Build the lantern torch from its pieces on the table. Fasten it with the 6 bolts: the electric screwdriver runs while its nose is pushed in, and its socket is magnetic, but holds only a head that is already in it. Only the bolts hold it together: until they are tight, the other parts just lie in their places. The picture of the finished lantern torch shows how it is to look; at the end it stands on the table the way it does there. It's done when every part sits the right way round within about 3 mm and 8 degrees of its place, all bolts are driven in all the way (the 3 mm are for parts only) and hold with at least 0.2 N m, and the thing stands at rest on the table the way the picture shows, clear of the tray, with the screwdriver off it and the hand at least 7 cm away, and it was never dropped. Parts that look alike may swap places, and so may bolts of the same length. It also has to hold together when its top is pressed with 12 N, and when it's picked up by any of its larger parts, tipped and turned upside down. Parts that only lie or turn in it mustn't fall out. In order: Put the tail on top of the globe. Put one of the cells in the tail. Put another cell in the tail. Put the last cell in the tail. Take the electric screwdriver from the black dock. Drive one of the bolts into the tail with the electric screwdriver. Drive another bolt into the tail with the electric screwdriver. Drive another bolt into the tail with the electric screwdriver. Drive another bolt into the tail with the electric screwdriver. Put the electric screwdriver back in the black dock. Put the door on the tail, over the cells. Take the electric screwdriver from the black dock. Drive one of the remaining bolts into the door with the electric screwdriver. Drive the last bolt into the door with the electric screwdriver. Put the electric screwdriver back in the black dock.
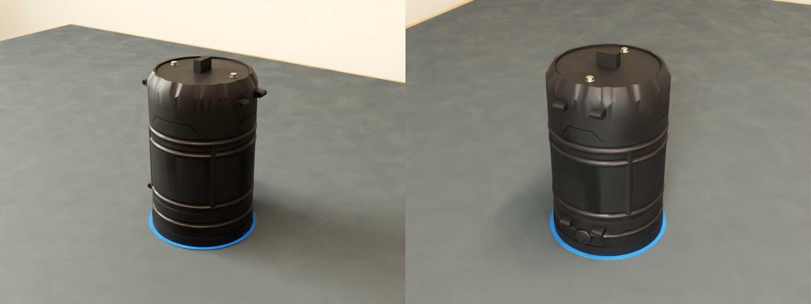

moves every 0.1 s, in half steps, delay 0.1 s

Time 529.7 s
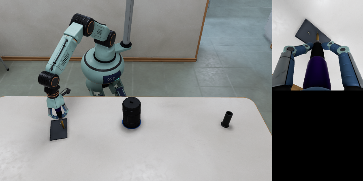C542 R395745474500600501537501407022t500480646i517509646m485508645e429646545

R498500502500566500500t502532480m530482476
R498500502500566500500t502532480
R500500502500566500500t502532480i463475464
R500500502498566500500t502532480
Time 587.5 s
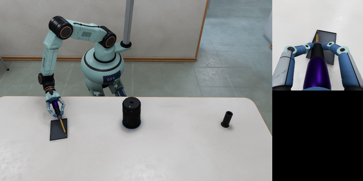C542 R387762489541544420413545480022t500480646i516510646m485510646e396656554

R510504492t499532480
R508504492t499532480
R506502492t499532480
R506502494t499532480
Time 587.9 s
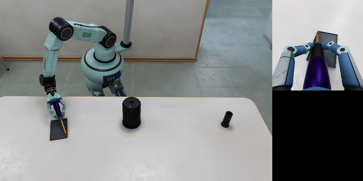C542 R389762488541543419413545479022t500480646i517509646m485510646e397657553

Rt499532480
Rt499532480
Rt499532480
Rt499532480
Rt499532480
Rt499532480i462478467
R502502498t499532480
R502502496t499532480
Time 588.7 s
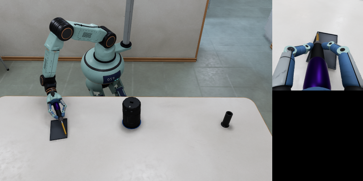C542 R389762487541542419413545480022t500480646i517510646m485510646e398657553

R504502494t499532480
R504502494t499532480m535476467
R504504494t499532480
R504504494t499532480
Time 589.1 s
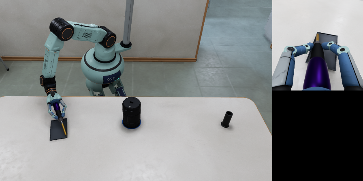C542 R389762486541543419413545480022t500480646i517510646m485510646e398657552

R500500500500500500500t499532479m535476466
R502500502502500500500t499532479
Rt499532479
Rt499532479
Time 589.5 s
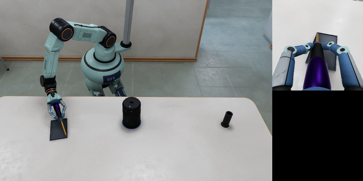C542 R389762486540542419413545480022t500480646i516510646m485510646e398657552

Rt499532479
Rt499532479
Rt499532479
Rt499532479
Rt499532479
Rt499532479
Rt499532479
Rt499532479
Rt499532479
R502502500508500494500t499532479
